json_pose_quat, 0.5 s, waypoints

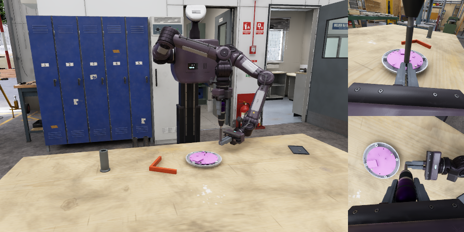R 493 22 997, 0 0 -100, -50 87 0, 34. L 486 30 828, 42 -89 -17, -91 -42 1, 3. Base. Camera 1615 -442 1273, -95 18 -24, 19 98 -2
{"right": {"position": [0.493, 0.022, 0.997], "rotation": [0.002, 0.259, -0.966, 0.000], "gripper": 0.034}, "left": {"position": [0.486, 0.030, 0.828], "rotation": [0.348, 0.645, -0.408, 0.544], "gripper": 0.003}, "base": [0.000, 0.000, 0.000]}

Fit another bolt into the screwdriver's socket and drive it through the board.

{"right": {"position": [0.492, 0.022, 0.999], "rotation": [0.000, 0.261, -0.965, 0.001], "gripper": 0.000}, "left": {"position": [0.487, 0.030, 0.831], "rotation": [0.349, 0.643, -0.408, 0.546], "gripper": 0.000}}
